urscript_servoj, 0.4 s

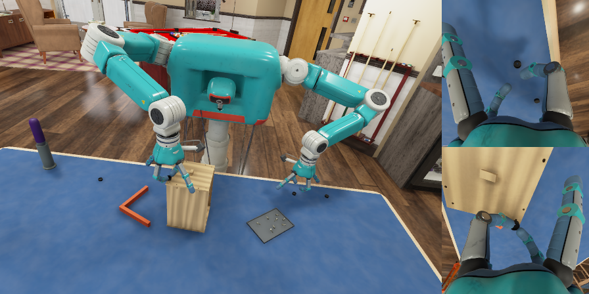R joints 100 36 -100 83 108 -69 91, 503 -108 209, 0 1 -100, 87 -50 0, 10, tips 0 -12 111, 88 0 115, 0 12 111, -89 0 114. L joints 26 80 -59 131 -120 70 -96, 272 358 50, 0 0 -100, -92 -40 1, 24, tips 0 19 111, 96 0 109, 0 -18 111, -96 0 109. Torso joints 475. Base. Camera 1038 39 695, -83 -1 -55, -9 99 11
servoj([1.7421, 0.6350, -1.7437, 1.4459, 1.8820, -1.1990, 1.5843]) # right
rq_move(235) # right
set_thumb([0.000, -0.012, 0.111]) # right
set_index([0.088, 0.000, 0.115]) # right
set_middle([0.000, 0.012, 0.111]) # right
set_ring([-0.089, 0.000, 0.114]) # right
servoj([0.4620, 1.3903, -1.0372, 2.2809, -2.0931, 1.2190, -1.6766]) # left
rq_move(207) # left
set_thumb([0.000, 0.019, 0.111]) # left
set_index([0.096, 0.000, 0.109]) # left
set_middle([0.000, -0.018, 0.111]) # left
set_ring([-0.096, 0.000, 0.109]) # left
set_torso([0.475])
set_base([0.000, 0.000, 0.0000])

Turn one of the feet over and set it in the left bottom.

servoj([1.7308, 0.6203, -1.7462, 1.4339, 1.8742, -1.1909, 1.5863]) # right
rq_move(255) # right
set_thumb([0.000, -0.009, 0.110]) # right
set_index([0.089, 0.000, 0.114]) # right
set_middle([0.000, 0.008, 0.109]) # right
set_ring([-0.088, 0.000, 0.115]) # right
set_index([0.095, 0.000, 0.109]) # left
set_base([0.000, 0.000, -0.0005])
